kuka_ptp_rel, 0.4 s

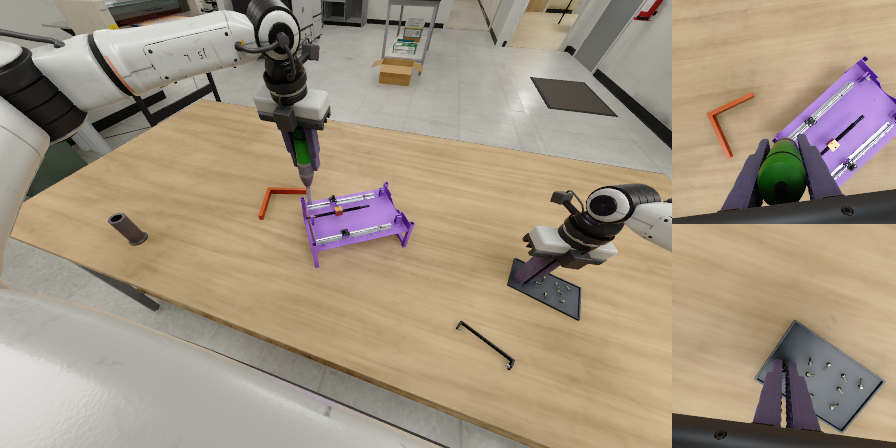R joints 77 44 -92 70 85 -76 18, 548 -333 15, 0 0 -100, 14 -99 0, 6. L joints 99 43 -91 88 -92 87 -135, 565 238 219, 21 0 -98, -1 -100 0, 37. Torso joints 337. Base. Head 18 50. Camera 143 24 542, 61 20 -76, 32 -95 0

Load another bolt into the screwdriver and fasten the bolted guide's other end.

R: PTP_REL {A1 -0.03, A2 0.08, A3 0.07, A4 -0.03, A5 0.16, A6 0.01, A7 -0.03}
R: GRIP(20.9)
L: PTP_REL {A1 -0.07, A2 0.15, A3 -0.02, A4 0.41, A5 -0.07, A6 -0.06, A7 0.26}
L: GRIP(0.0)
